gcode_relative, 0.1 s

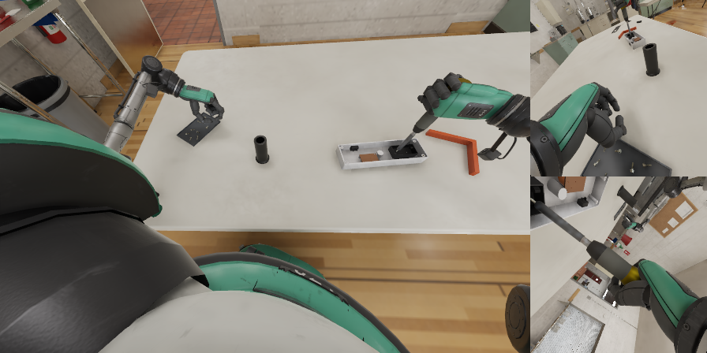R 657 -145 203, 86 50 -7, -51 86 -9, 0, tips 35 61 104, 20 35 71, 5 34 71, -9 30 66, -22 29 64. L 462 420 56, -13 -29 -95, -57 81 -16, 2, tips 18 -35 106, 19 -59 108, 6 -44 74, -10 -40 66, -21 -39 60. Base. Head 26 54. Camera 124 32 502, 41 25 -87, 43 -90 -6

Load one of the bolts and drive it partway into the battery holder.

T1 G91 G1 X-0.2 Y-0.3 Z-0.3
T2 G91 G1 X2.1 Y12.1 Z-7.0 A2.7 B-1.8 C-1.3 S1.6
